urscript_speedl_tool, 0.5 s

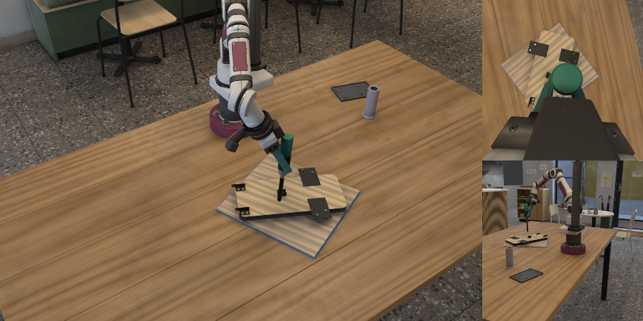R 107 848 970, 44 89 13, 27 1 -96, 30. Camera 1045, 0 65 76, 100 0 0

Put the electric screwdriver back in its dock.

speedl(in_tool([0.207, -0.028, 0.065, 0.06, -0.07, -0.13]), a=5)
rq_move(254)
